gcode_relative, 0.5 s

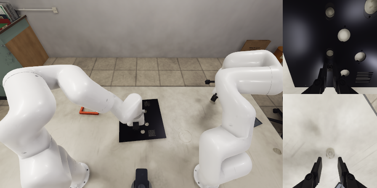R 545 -524 65, -1 0 -100, 70 -71 -1, 39. L 323 36 35, 0 0 -100, 10 -99 0, 15. Camera -82 0 806, 66 0 -75, 0 -100 0

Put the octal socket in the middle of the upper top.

T1 G91 G1 X-0.1 Y-0.1 Z0.0
T2 G91 G1 X-1.7 Y7.2 Z33.3 A0.0 B0.3 C4.8 S25.5
